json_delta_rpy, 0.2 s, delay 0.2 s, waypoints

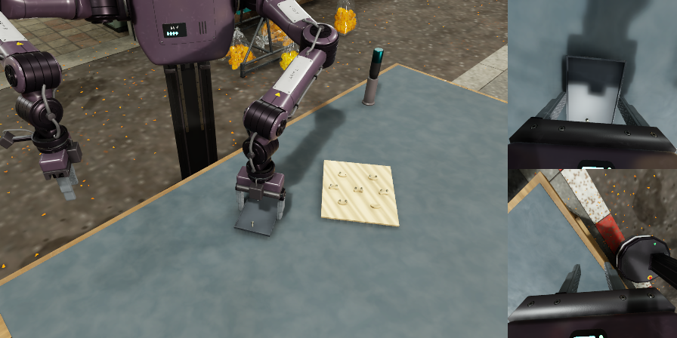R 504 -332 155, 0 0 -100, -100 0 0, 44. L 548 109 18, -1 0 -100, 52 85 0, 96. Base. Camera 1271 -79 772, -75 18 -64, 24 97 -1

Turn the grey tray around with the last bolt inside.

{"right": {"position": {"x": 0.0, "y": 0.5, "z": 1.0}, "rotation": {"roll": 0.0, "pitch": -0.2, "yaw": 0.0}, "grip": 0.41}, "left": {"position": {"x": 0.1, "y": 0.3, "z": 4.6}, "rotation": {"roll": -0.1, "pitch": -0.4, "yaw": 11.5}, "grip": 0.78}}
